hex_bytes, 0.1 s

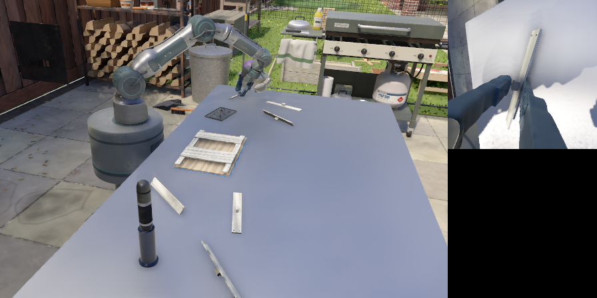R 125 650 1957, -37 88 28, 71 47 -53, 22. Base. Camera 668, 2 45 89, 100 -4 0

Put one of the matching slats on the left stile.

8018327F1800800800C0C800800800
